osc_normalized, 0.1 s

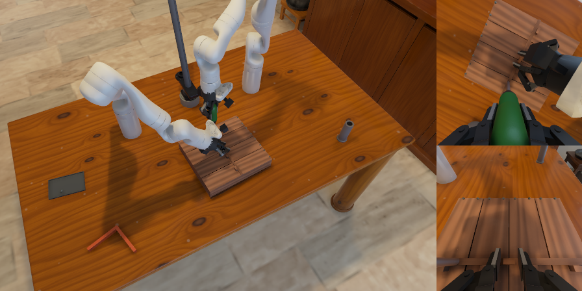R 392 -9 850, -4 64 -77, 100 6 0, 28. L 301 -19 989, 1 2 -100, 50 -87 -2, 37. Camera 1078 -391 1966, -51 27 -82, 45 89 1

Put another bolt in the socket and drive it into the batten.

[0.000, 0.000, 0.000, 0.000, 0.000, 0.000, 0.34, -0.001, -0.003, 0.006, 0.000, 0.000, 0.000, 1.00]
